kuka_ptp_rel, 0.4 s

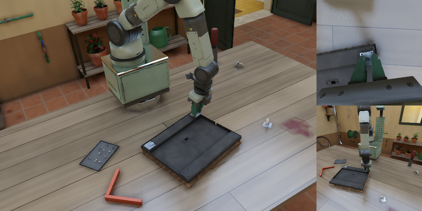R joints -21 49 4 119 0 27 11, 316 123 69, -25 -6 -97, -23 97 0, 17. Camera 1191 -469 869, -73 35 -58, 48 87 -9

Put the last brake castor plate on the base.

PTP_REL {A1 -0.06, A2 0.86, A3 0.10, A4 0.67, A5 0.08, A6 -1.06, A7 0.03}
GRIP(0.0)
